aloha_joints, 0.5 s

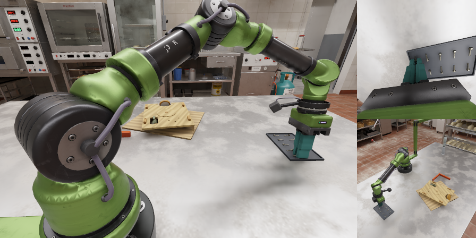R joints 41 62 -44 68 12 79 -9, 207 -486 17, -14 1 -99, 98 -11 -14, 6. Camera -174 -122 314, 90 -2 -43, -3 -100 -1
[0.714, 1.087, -0.776, 1.192, 0.209, 1.382, -0.160, 0.06]

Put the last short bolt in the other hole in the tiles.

[0.714, 1.063, -0.769, 1.194, 0.184, 1.387, -0.209, 0.06]
